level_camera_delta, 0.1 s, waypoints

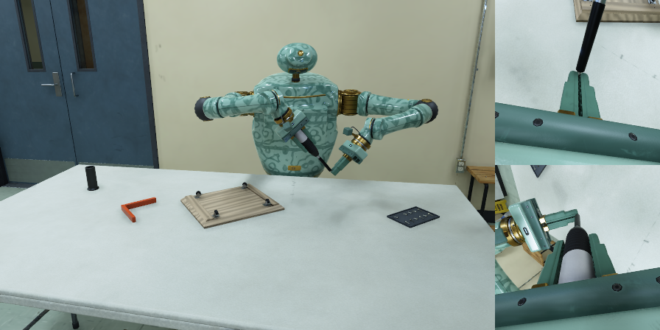R 208 346 1298, 64 76 11, -75 65 -14, 31. L 309 451 1316, -68 72 -13, -18 0 98, 2. Base. Camera 578, -1 30 95, 100 2 0

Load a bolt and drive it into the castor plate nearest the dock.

R502502500499500501469 L499500500501500500499 B500500500
